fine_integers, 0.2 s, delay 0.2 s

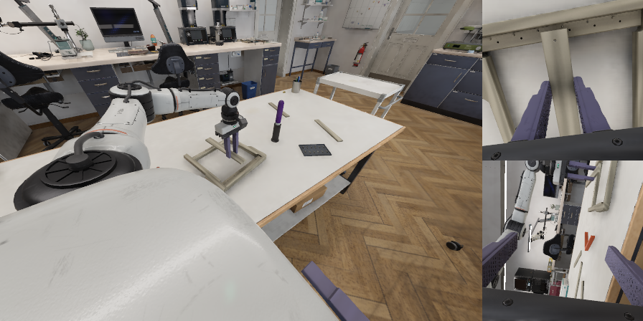R 250 61 941, 0 100 0, 0 0 -100, 128. L 417 572 833, 0 0 -100, -98 -19 0, 33. Base. Head 55 42. Camera 118 69 1311, 43 61 -67, 82 -57 0
24995,6127,94080,-15721,34,-35,12800,41726,57224,83308,-24195,20006,-10,3281,0,0,0,9611,7326

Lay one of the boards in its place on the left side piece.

24965,6122,93936,-15729,41,-29,12800,42581,56676,83260,-24200,19999,12,2707,20,1,0,9604,7326
